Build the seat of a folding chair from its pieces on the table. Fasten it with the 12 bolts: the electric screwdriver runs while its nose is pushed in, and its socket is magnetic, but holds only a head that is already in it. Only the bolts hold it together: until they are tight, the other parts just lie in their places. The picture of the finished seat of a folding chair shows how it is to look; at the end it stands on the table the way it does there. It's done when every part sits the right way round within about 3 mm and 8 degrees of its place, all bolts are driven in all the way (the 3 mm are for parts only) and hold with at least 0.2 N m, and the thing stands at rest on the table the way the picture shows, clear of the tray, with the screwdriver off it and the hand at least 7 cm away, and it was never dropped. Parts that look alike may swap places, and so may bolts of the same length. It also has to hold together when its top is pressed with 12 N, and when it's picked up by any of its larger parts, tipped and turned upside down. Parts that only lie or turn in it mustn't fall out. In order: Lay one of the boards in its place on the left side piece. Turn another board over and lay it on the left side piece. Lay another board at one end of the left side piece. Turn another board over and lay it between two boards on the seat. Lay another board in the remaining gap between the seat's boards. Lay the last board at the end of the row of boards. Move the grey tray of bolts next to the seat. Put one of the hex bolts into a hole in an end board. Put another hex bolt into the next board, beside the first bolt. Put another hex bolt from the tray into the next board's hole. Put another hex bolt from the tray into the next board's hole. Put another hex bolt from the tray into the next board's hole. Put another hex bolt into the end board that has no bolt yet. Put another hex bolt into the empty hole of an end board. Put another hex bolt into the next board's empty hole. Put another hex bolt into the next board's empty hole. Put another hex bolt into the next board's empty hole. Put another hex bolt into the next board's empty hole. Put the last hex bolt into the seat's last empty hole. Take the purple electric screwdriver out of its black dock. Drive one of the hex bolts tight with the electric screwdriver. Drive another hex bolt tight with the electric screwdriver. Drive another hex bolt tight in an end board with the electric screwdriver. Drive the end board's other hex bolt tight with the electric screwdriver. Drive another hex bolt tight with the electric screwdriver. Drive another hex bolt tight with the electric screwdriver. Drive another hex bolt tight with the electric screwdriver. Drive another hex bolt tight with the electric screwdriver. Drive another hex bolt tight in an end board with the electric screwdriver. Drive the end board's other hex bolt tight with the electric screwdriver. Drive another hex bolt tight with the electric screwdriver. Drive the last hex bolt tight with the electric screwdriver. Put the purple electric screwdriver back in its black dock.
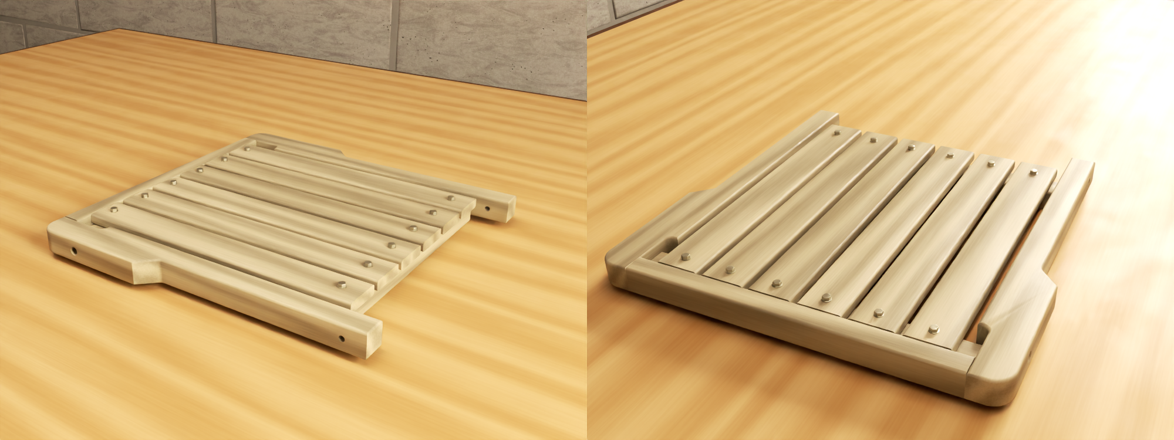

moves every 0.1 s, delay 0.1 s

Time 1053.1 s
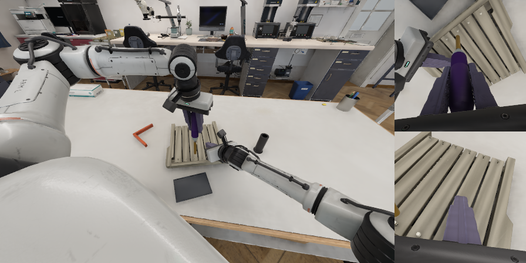C542 R514627364469557576593501537000e573563254 L499587348511597522408501540030e417523330 E538542

hold
hold
hold
hold
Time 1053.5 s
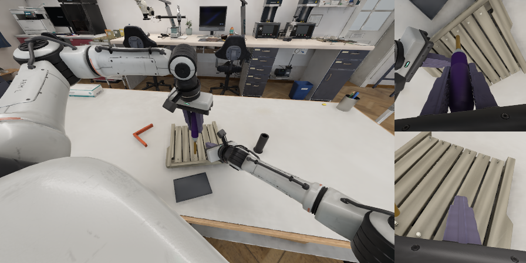C542 R514627364469557576593501537000e573563254 L499587348511597522408501540030e417523330 E538542

hold
hold
hold
hold
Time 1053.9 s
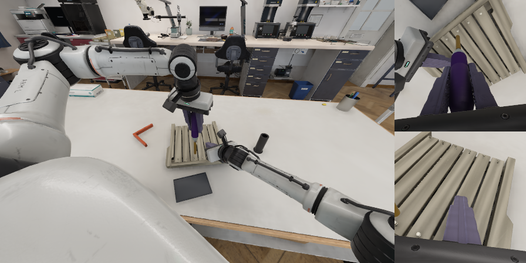C542 R513627364469557576593501537000e573563254 L499587348511597522408501540030e417523330 E538542

hold
hold
hold
hold
